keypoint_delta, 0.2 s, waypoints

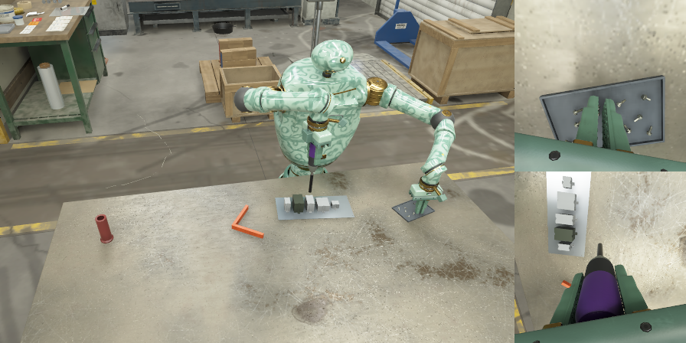R 200 751 1098, 0 100 0, 40 0 -92, 37. L 676 1070 1193, 0 100 0, -100 0 -6, 7. Base. Camera 1090, 1 59 80, 100 -1 0

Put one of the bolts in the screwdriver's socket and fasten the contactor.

R499499501507500485494500515 L500504501496500499505500499 B500500500
